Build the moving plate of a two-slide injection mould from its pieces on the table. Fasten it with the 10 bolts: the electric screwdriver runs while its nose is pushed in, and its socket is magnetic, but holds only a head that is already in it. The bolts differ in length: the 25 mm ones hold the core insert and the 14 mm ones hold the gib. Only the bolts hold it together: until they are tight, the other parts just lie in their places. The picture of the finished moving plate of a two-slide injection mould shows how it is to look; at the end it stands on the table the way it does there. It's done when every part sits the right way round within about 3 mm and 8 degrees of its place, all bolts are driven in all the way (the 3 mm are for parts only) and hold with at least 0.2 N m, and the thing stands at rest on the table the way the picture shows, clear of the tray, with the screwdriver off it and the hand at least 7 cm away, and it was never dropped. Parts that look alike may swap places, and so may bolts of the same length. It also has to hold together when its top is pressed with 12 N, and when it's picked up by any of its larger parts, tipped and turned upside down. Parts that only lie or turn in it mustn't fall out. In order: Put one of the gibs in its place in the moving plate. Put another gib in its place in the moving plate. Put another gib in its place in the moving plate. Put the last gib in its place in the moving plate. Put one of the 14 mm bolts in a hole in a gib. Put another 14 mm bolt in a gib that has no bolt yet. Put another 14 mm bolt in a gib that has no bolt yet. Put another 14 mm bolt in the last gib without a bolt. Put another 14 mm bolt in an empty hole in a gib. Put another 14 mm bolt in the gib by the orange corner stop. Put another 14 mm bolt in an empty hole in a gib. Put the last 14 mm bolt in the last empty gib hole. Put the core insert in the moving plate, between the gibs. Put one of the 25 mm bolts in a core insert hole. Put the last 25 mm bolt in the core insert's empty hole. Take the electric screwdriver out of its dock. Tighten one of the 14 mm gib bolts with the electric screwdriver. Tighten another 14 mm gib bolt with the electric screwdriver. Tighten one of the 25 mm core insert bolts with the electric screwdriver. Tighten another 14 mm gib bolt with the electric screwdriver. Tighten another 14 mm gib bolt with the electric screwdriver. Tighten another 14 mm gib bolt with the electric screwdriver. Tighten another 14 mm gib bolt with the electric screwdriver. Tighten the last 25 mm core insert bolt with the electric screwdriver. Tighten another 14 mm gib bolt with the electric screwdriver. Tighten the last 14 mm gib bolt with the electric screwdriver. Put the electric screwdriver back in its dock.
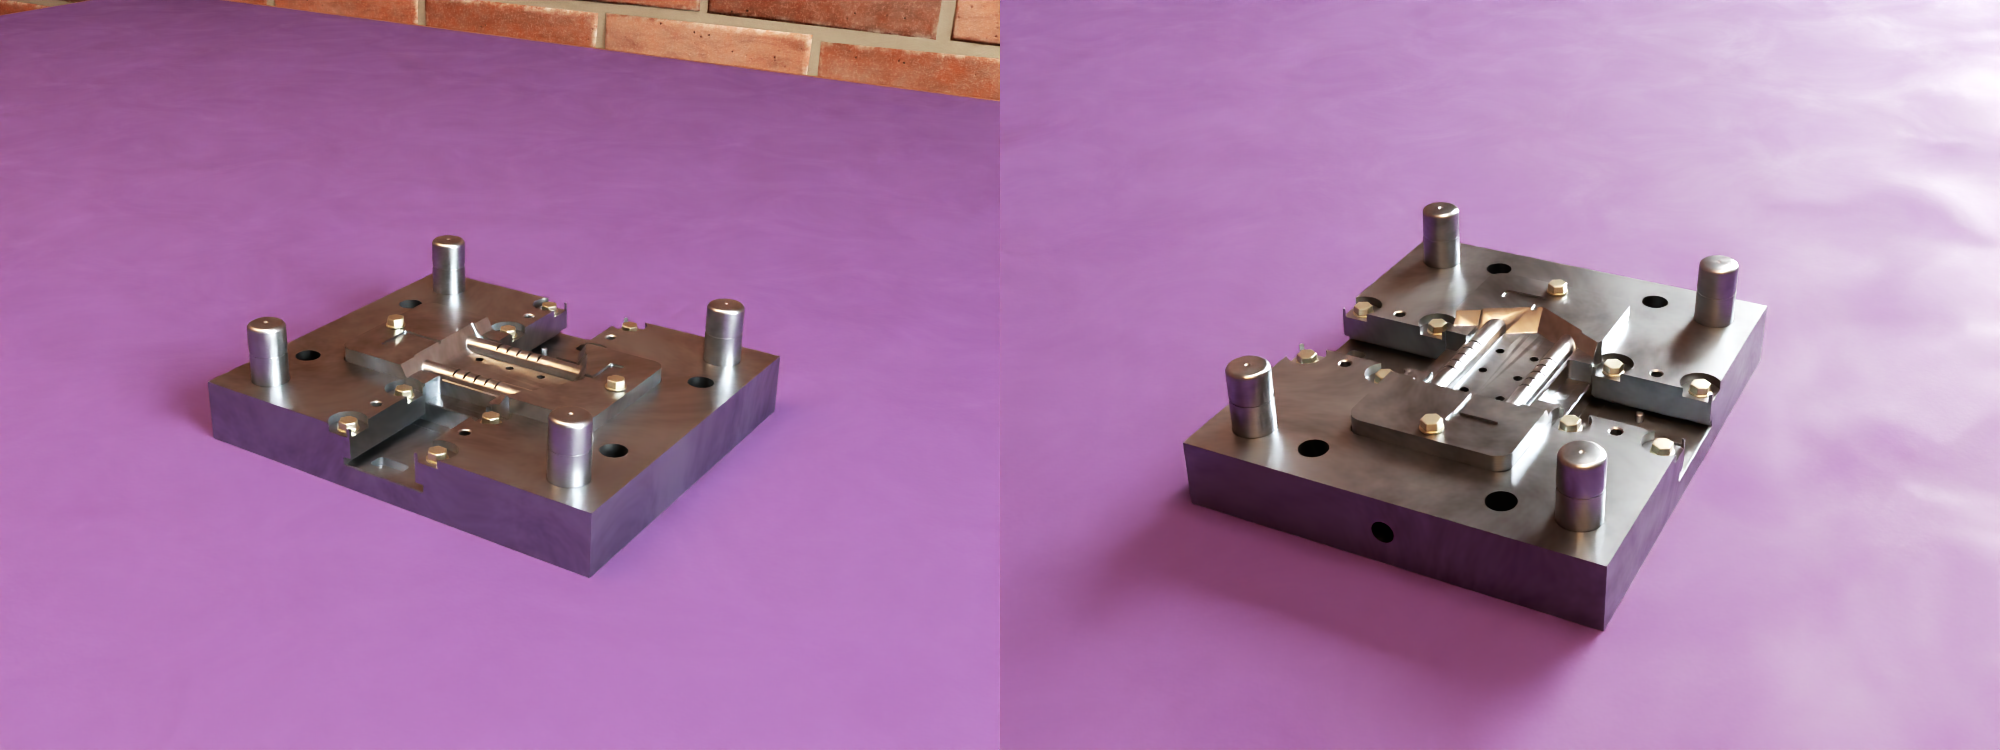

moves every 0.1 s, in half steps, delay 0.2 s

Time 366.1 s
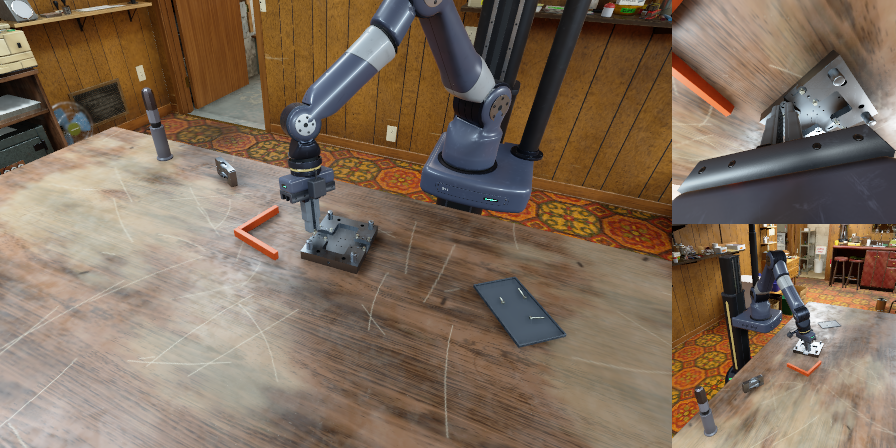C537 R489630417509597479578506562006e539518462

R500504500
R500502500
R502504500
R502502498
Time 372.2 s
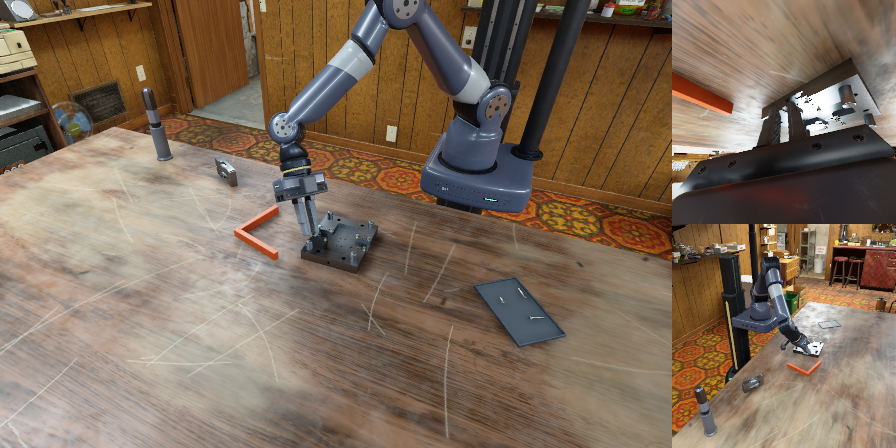C537 R488633417523582447579516559013e529524469

R504484500
R512474493504502500500
R525466487510504504500
R545464480516506507500
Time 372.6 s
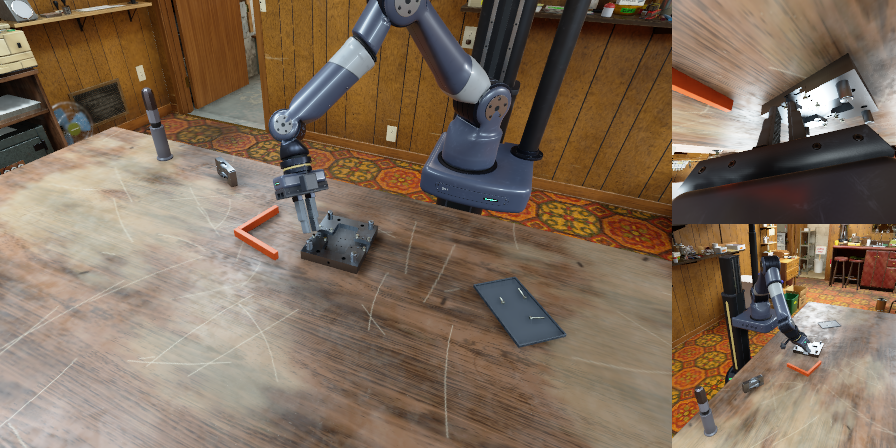C537 R489631417523582448579515559013e530523470

R563466473522506509500
R574474465529508511500
R580482462531510511500
R580486462529508511500
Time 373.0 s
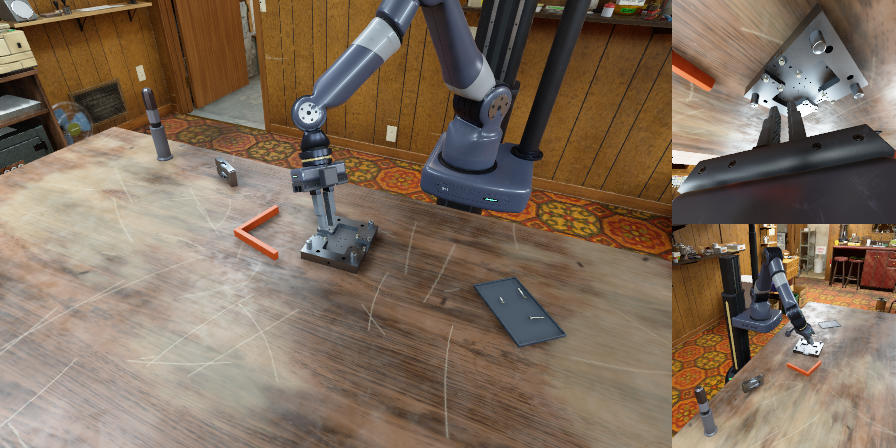C537 R499624412516590459581512558013e541514467

R574490465529508511500
R572494465529508511500
R572494463529510511500
R574494465529510511500
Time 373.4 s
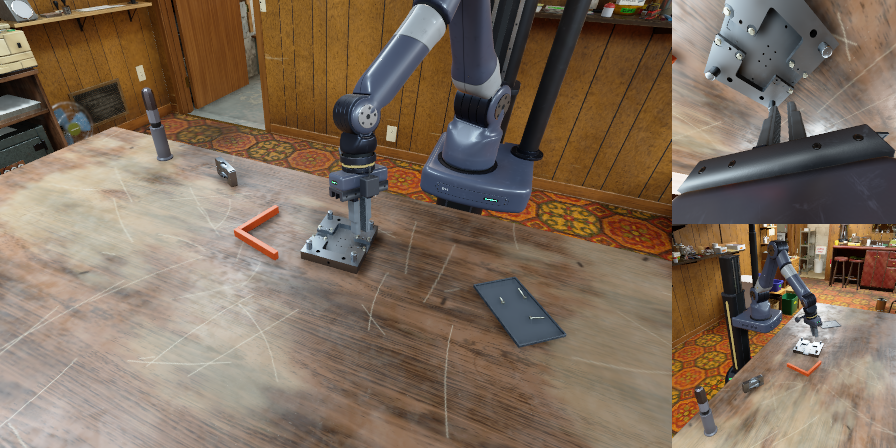C537 R516621404506598479584507554013e556507460

R579494466529510511500
R580498464531510511500
R582502462533510513500
R584506460533510513500
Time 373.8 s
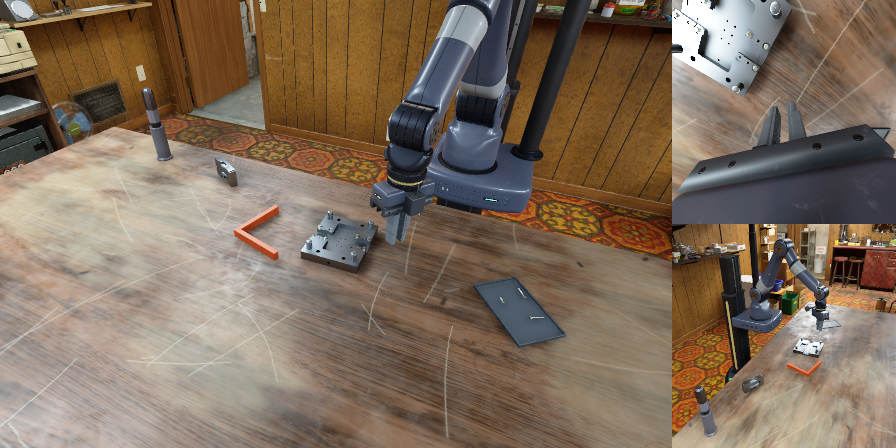C537 R533620396496600501587503549013e567507452

R586508460533510513500
R586510458533510513500
R586514458533510513500
R586522458533512511500
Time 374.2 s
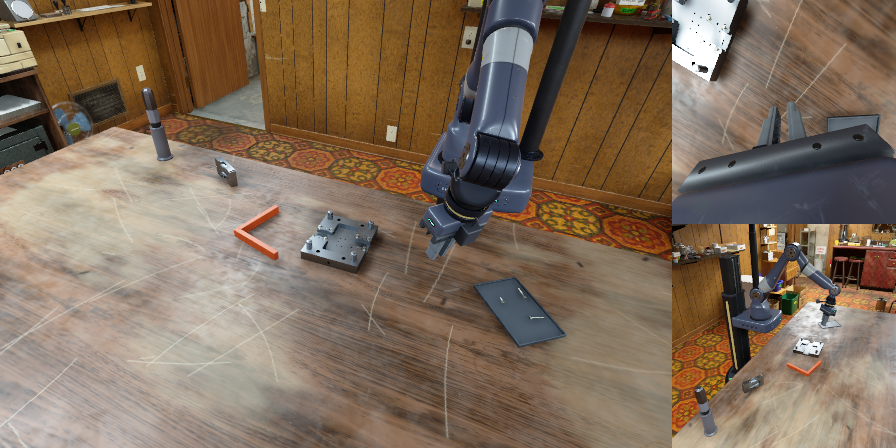C537 R552622387487596526590501543013e577513439

R582526462533510511500
R579530466531508511500
R569534473524508509500
R549532480518506507500
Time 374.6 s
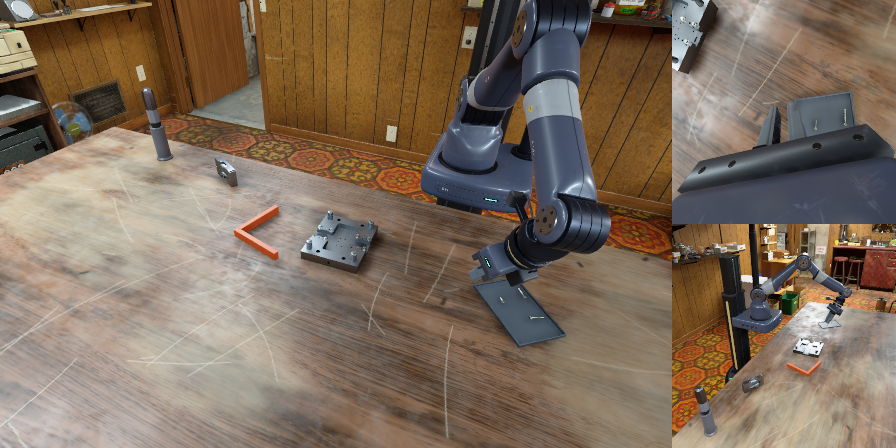C537 R570627378481584550593500536013e587529422

R530526489512504503500
R514518497
R504510502
R500502502500500500500
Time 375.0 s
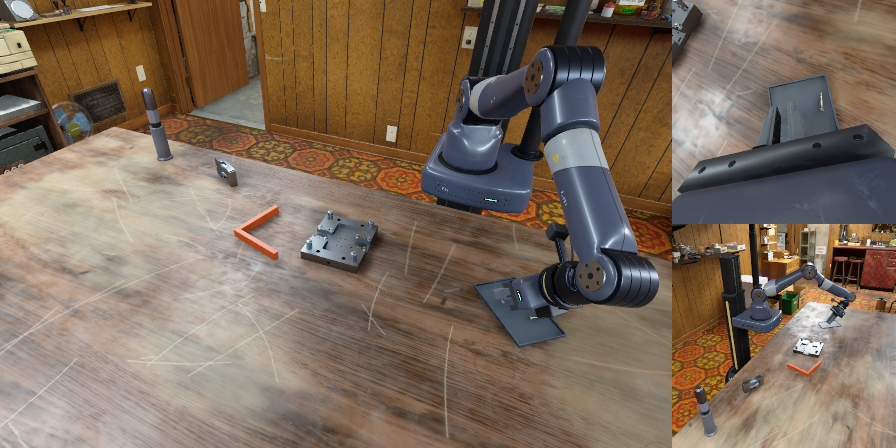C537 R580633374479576561595500532013e593545412

hold
hold
hold
hold
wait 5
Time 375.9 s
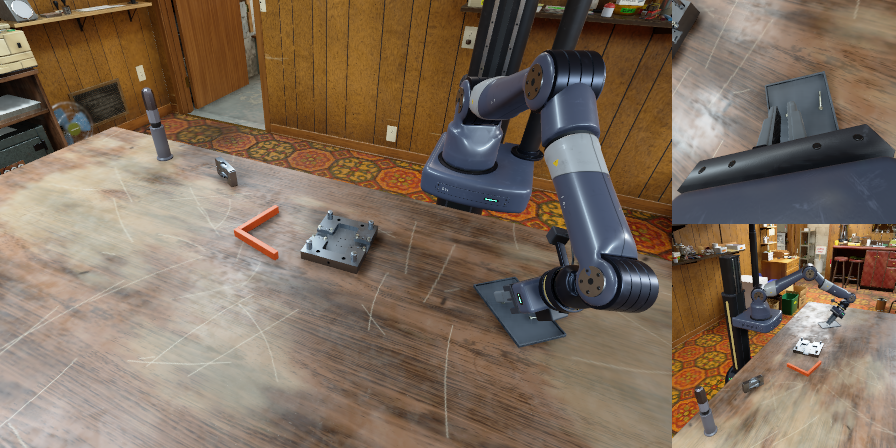C537 R580634374479576561595500532013e594546411

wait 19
R500502502
R500506504
R500508504
R500508504
hold
R498500502
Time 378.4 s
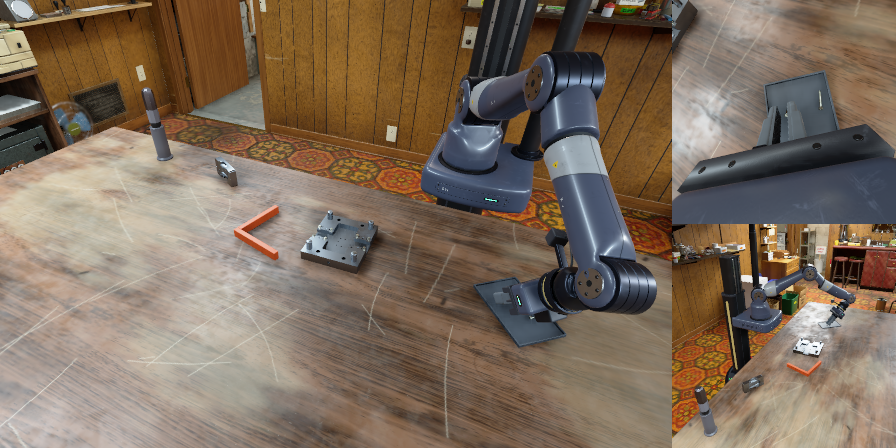C537 R581635374479576561595500532013e594547411

R498498502498498500487
hold
R500498502
hold
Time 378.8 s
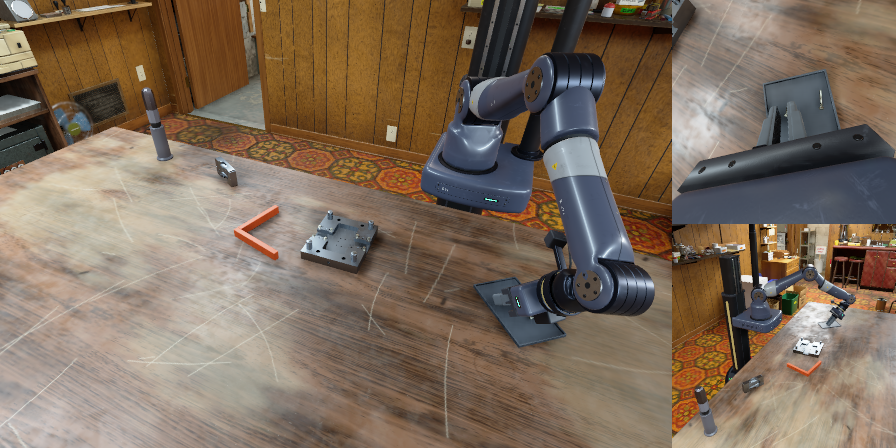C537 R580636374479576561594500533011e594547411

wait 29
R500496502
R500490502
R496482504498500498500
R488474509496498496500
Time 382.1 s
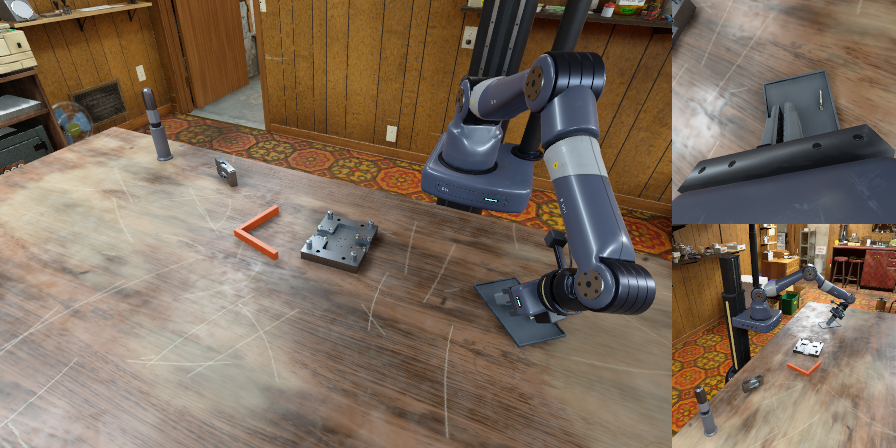C537 R581636374479576561594500533006e594547411

R473466515490494494500
R455460524484490493500
R441460531478486491500
R435466533473484489500
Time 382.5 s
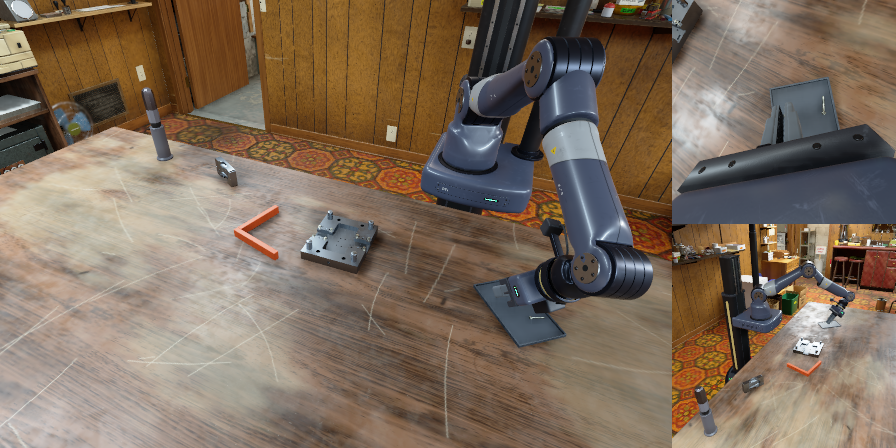C537 R578631375479579557594499535006e592540414

R430470535471484487500
R428474535471482487500
R426478537471482487500
R428484537471482487500
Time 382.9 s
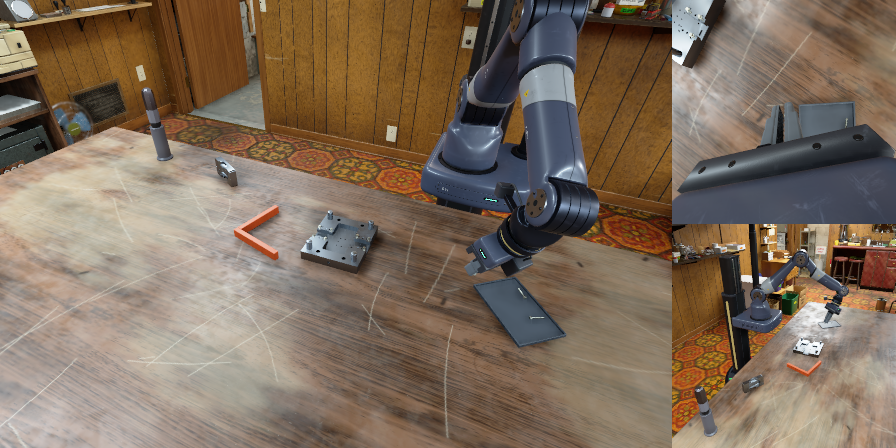C537 R564624382481590539589499546006e585522428

R428488537471482487500
R432492537473484487500
R430496535473484487500
R429498533473484487500
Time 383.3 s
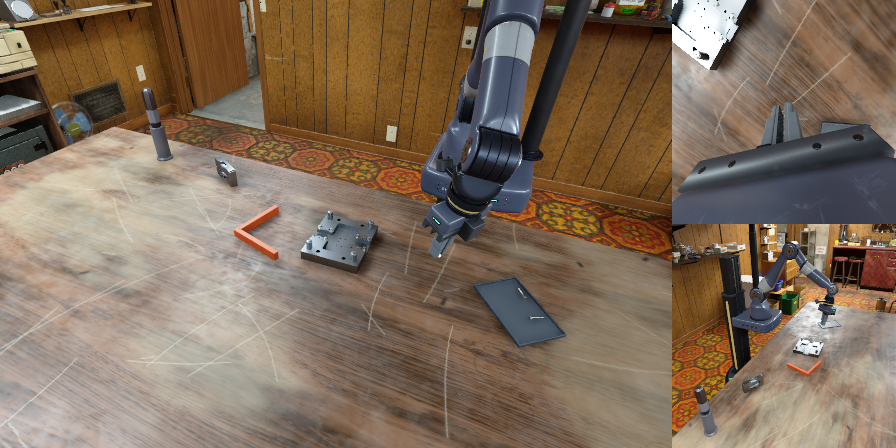C537 R548621390487598516582501558006e577510443

R433502531473484489500
R437506531475484489500
R441506529477486489500
R443506529478486491500
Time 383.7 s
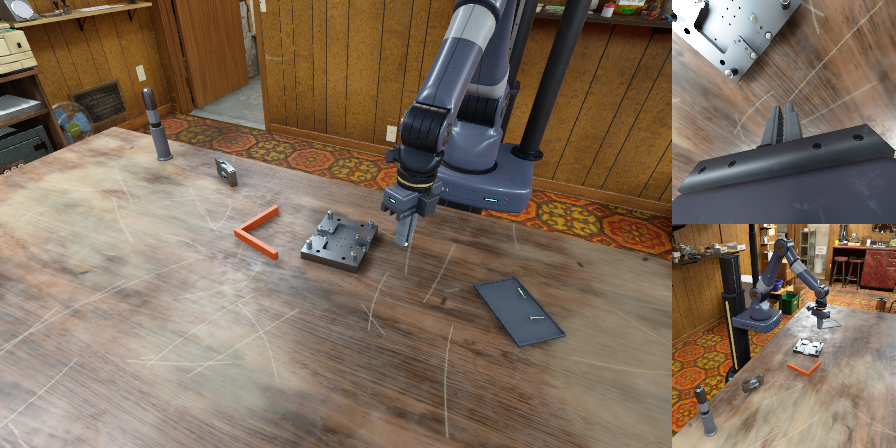C537 R533621397496600495574506566006e568506453

R445510529478486491500
R445514529478486491500
R449518526480488491500
R457522526482488493500
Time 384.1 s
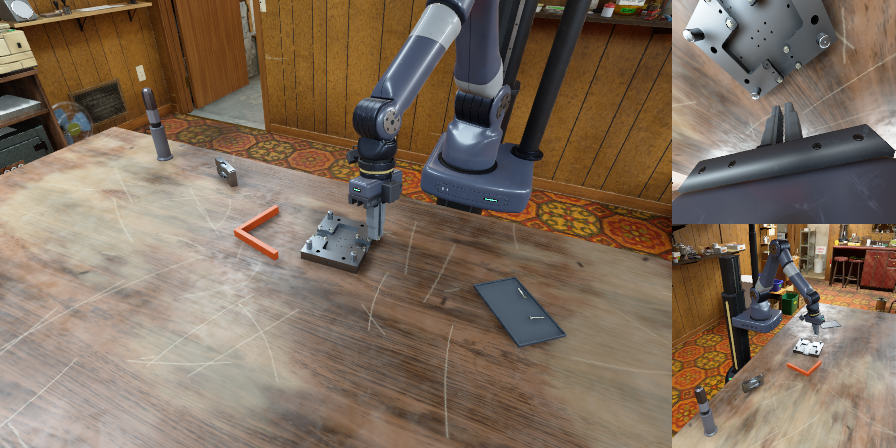C537 R520622402506597479568512573006e559507459

R467524520486490495500
R479524513492494496500
R488520507496498498500
R496510502
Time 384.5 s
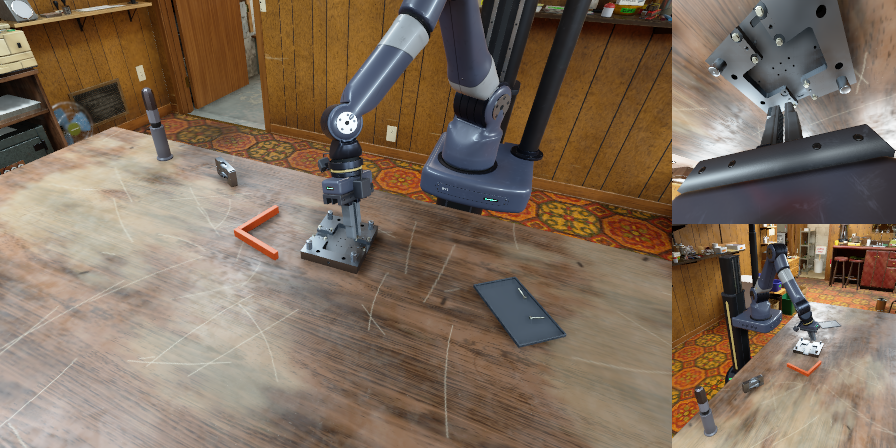C537 R511627407514593466562518576006e549511462

R500504502
R502502502
hold
hold
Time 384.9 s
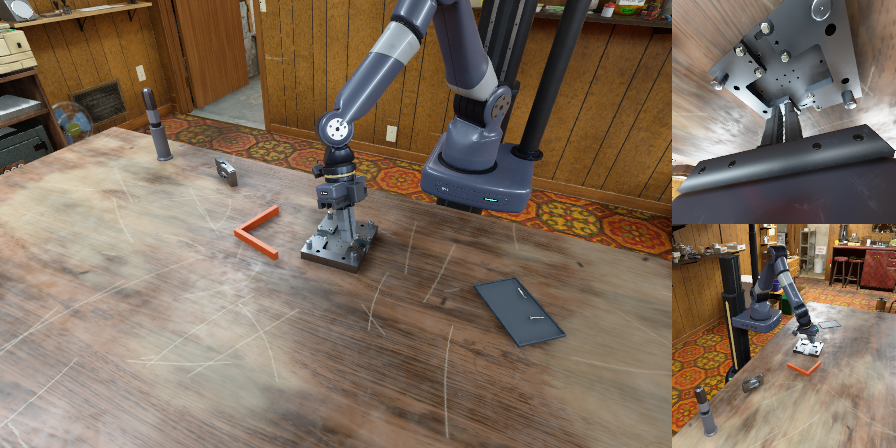C537 R509630408515592465562519576006e546513461

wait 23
R500500500498498500500
R500502500498496500500
R502504502498496500500
R502504502
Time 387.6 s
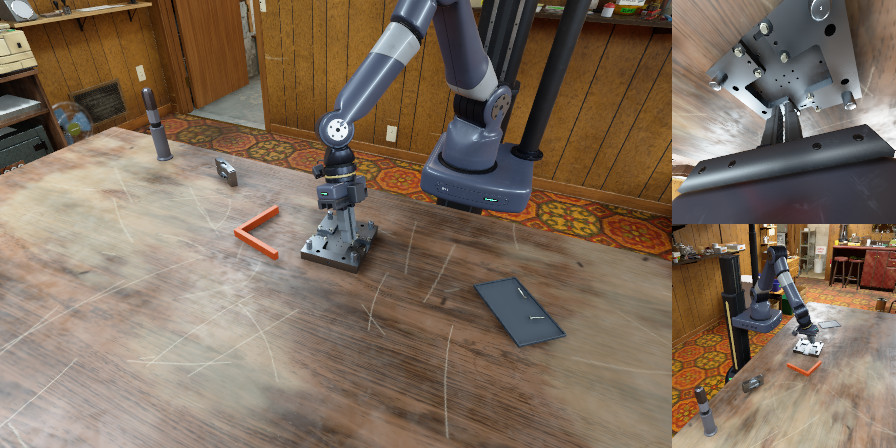C537 R509631408516592464561519577006e546513461

R500506502
hold
R500502500
R502502498
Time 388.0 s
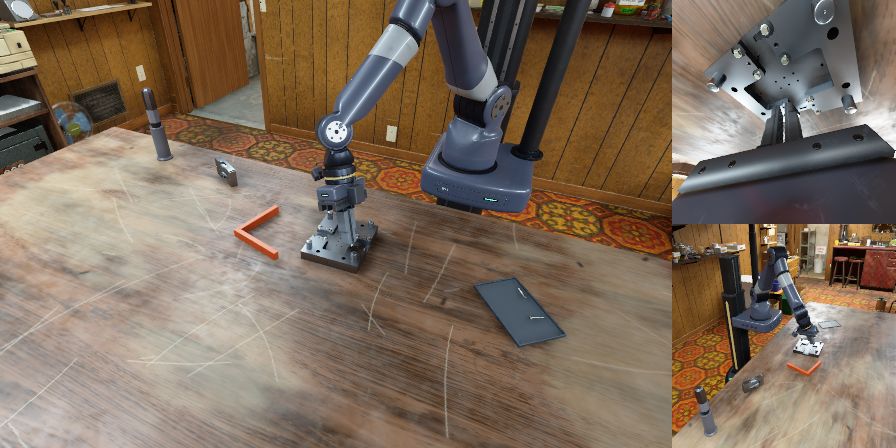C537 R509632408516592464560520577006e545514461

R502502498498500500500
R502500500492500496500
R502500502486500493500
R502500502480500491500
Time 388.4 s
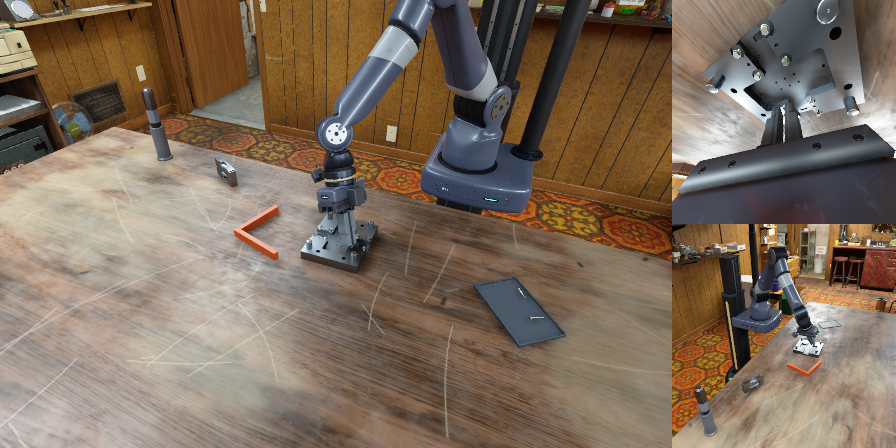C537 R509632408516592463560520577006e545514461

R500500502473500489500
R500502502471498489500
R500502502473500489500
R500502502473500489500
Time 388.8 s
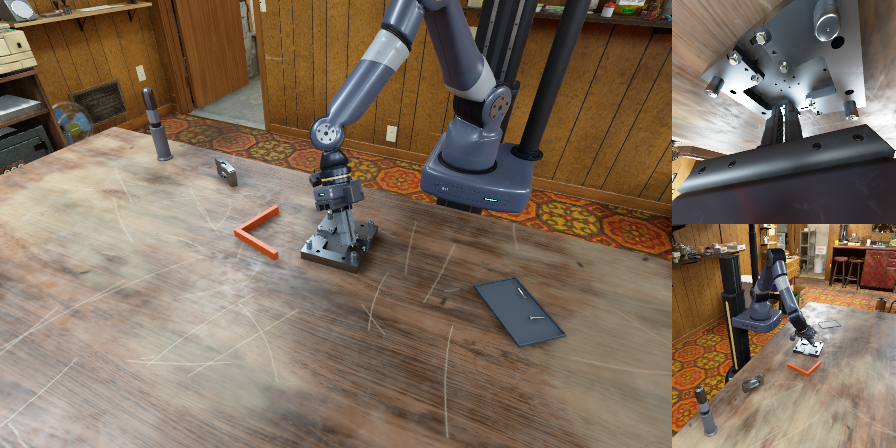C537 R509632408522584450562527574006e540516463

R500500502480500491500
R500500502490500496500
hold
hold
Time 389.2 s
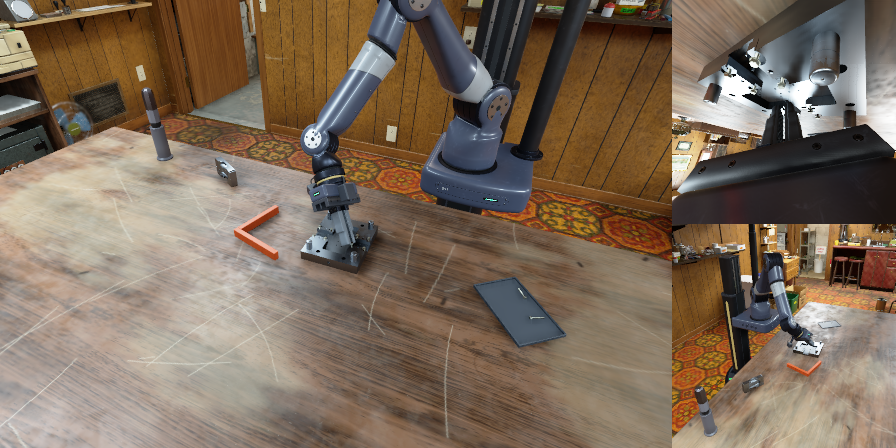C537 R509633408529571436564535568006e534521466

hold
hold
hold
hold
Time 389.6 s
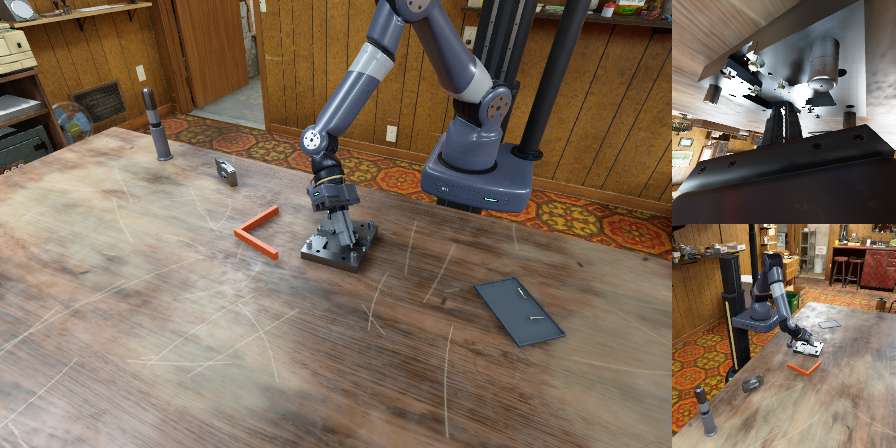C537 R509633409529570435564536568006e534521466

hold
R502498500
hold
hold
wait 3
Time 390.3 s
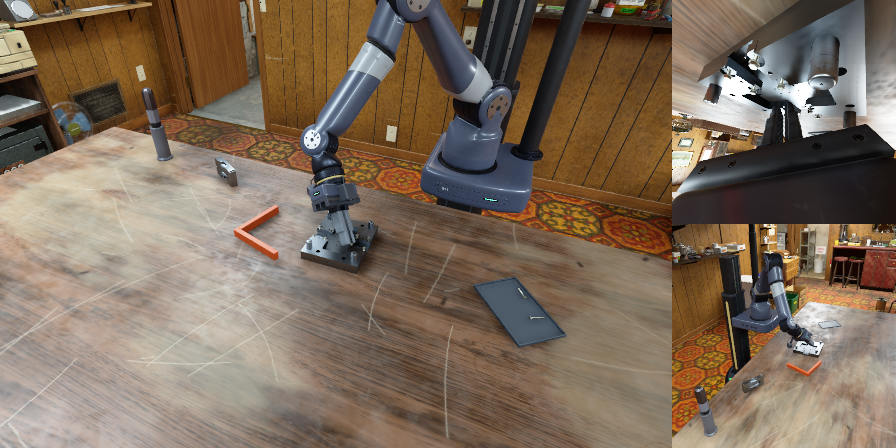C537 R509633409529571435564536568006e534521466

hold
hold
hold
hold
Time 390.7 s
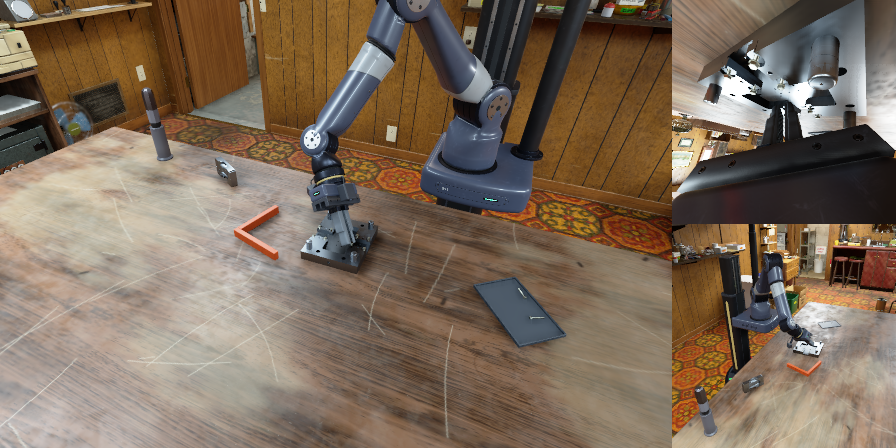C537 R509633409529571435564536568006e534521466

hold
hold
hold
hold
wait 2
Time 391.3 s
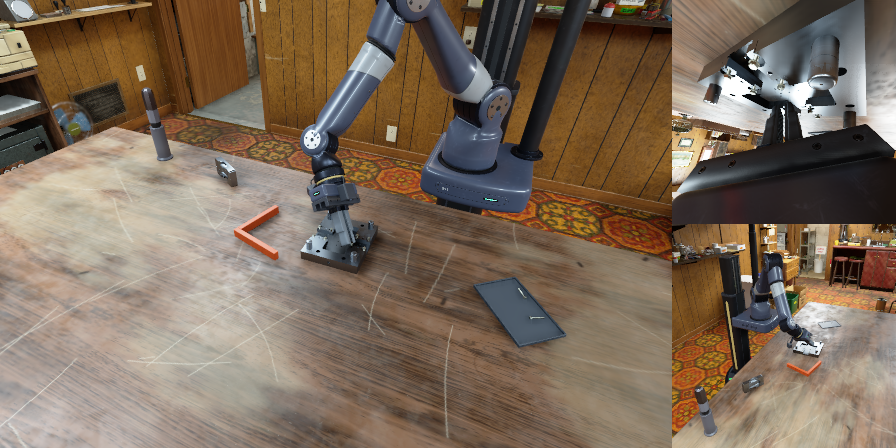C537 R509633409529571435564536568006e534521466

hold
hold
hold
hold
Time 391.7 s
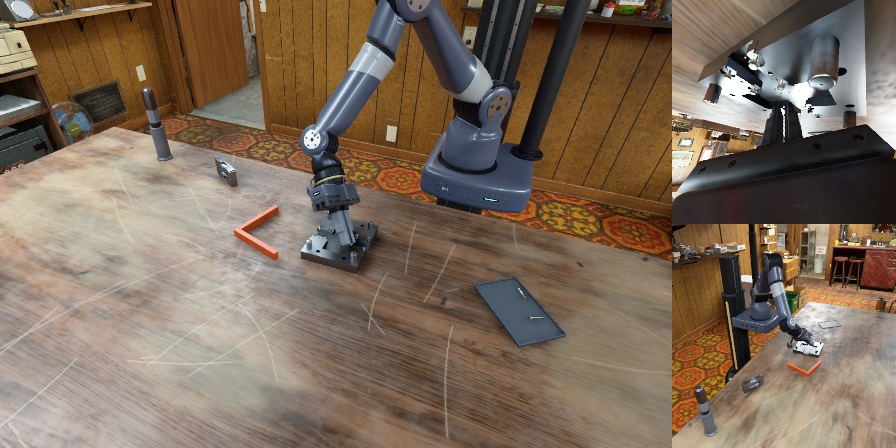C537 R509633409529571435564536568006e534521466

hold
hold
hold
hold
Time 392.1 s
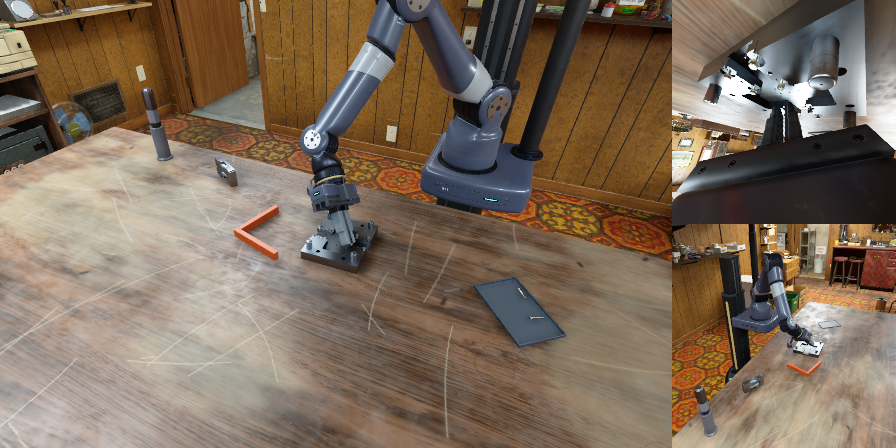C537 R509633409529571435564536568006e534521466

hold
hold
hold
hold
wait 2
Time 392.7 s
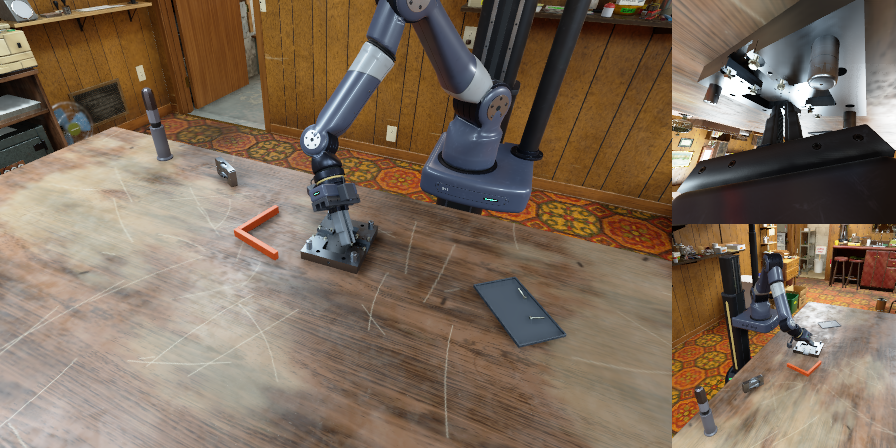C537 R509633409529571435564536568006e534521466

hold
hold
hold
hold
hold
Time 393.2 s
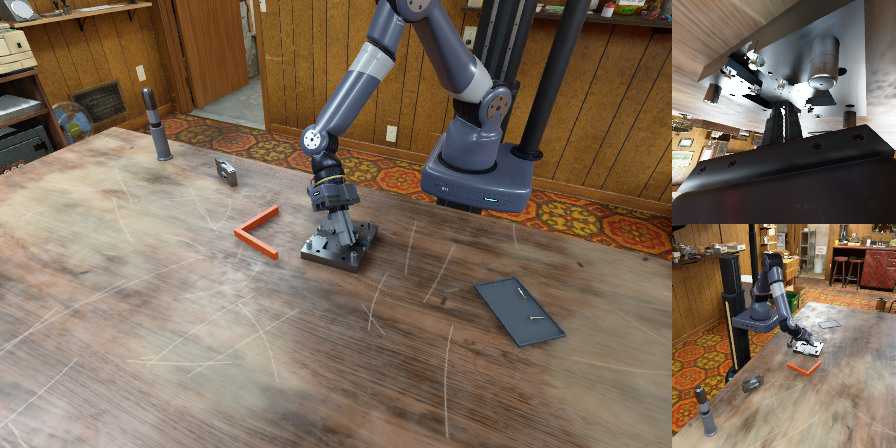C537 R509633409529571435564536568006e534521466

hold
hold
hold
hold
R500500500500500500514
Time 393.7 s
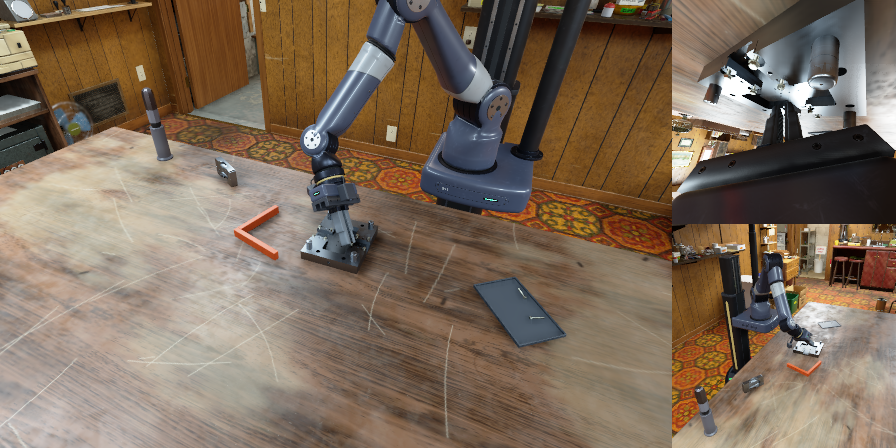C537 R509633409529571435564536568006e534521466

R500500500500500500507
hold
R502498502
hold
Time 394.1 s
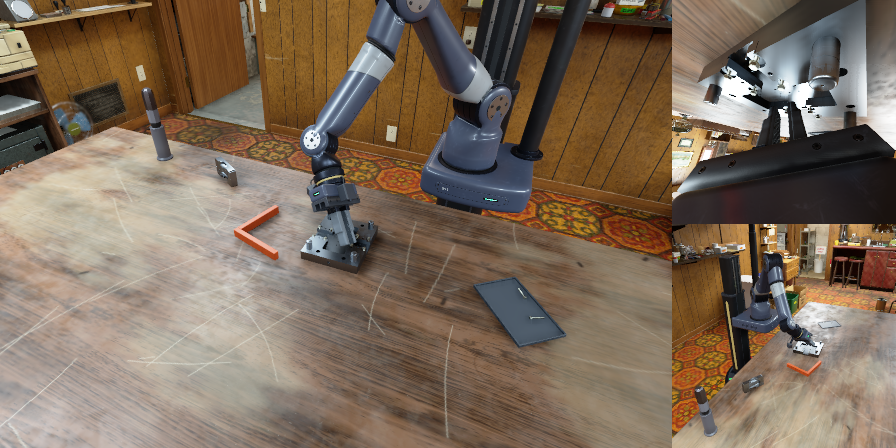C537 R509633408529571435564536568015e534521466

R500494500
R500490500
R502484500
R502480500
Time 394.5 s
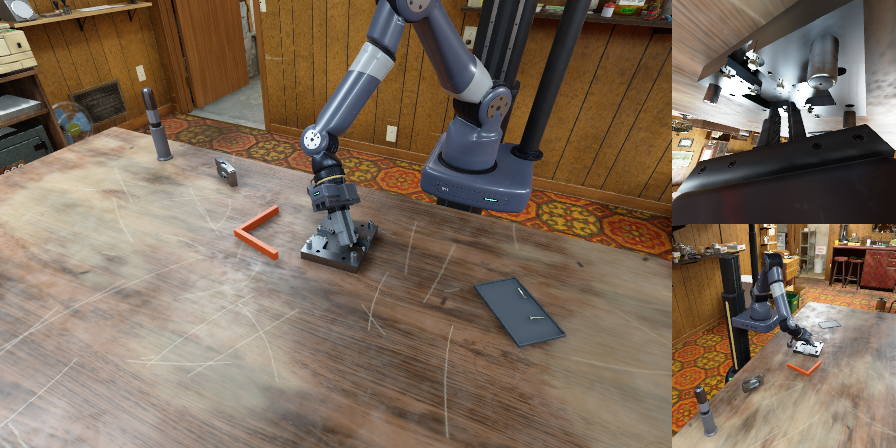C537 R509633409529571435564536568013e534521466

R502480502
R502484502
R500490502
hold
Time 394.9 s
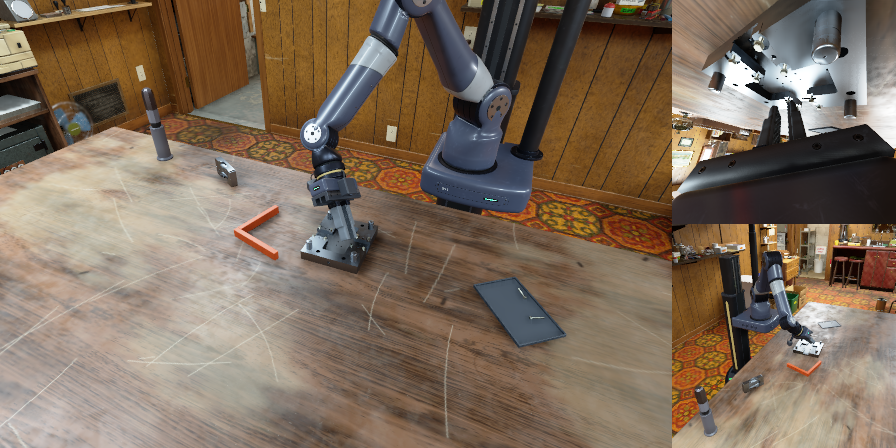C537 R509629408529571435564536568013e536518467

hold
R502498500
hold
hold
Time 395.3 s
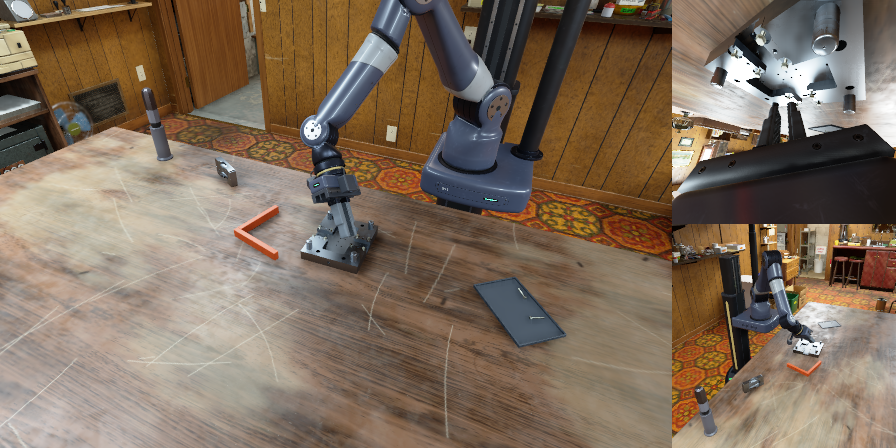C537 R509628409529571435564536568013e536518468

hold
hold
hold
hold
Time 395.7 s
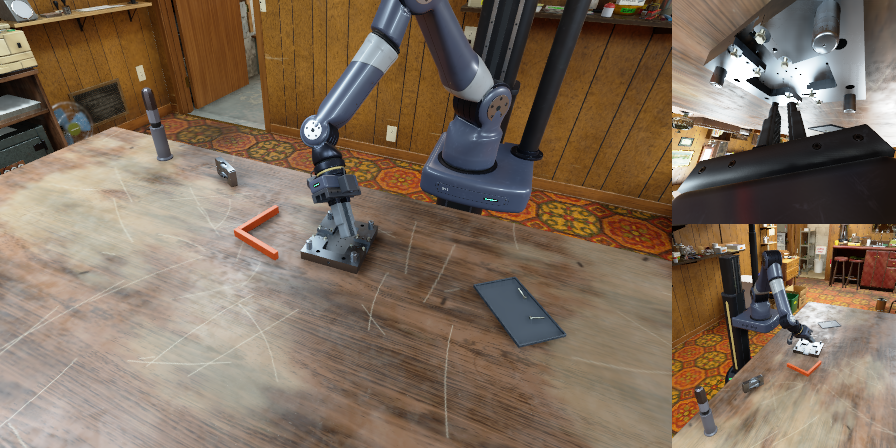C537 R509628408529571435564536568013e537518468

hold
hold
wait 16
R500490502
R500474502e500474500
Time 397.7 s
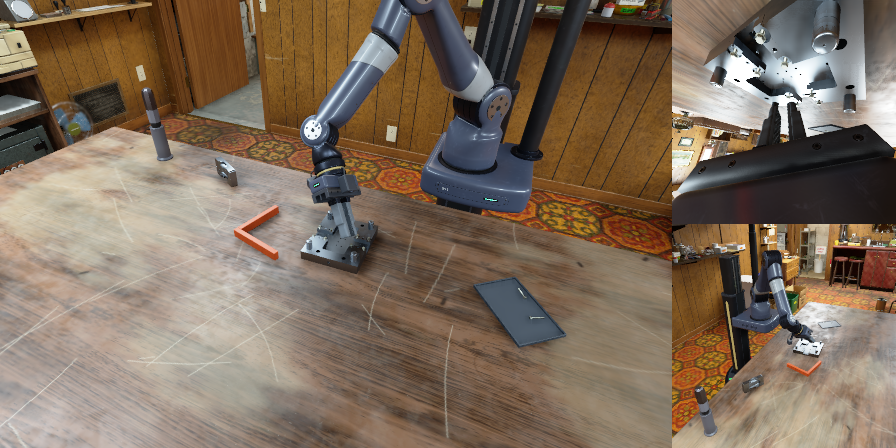C537 R509628408529571435564536568013e537518468

R502458500e496456498
R502448500e494446498
R502448500e494444498
R500450502e494448498
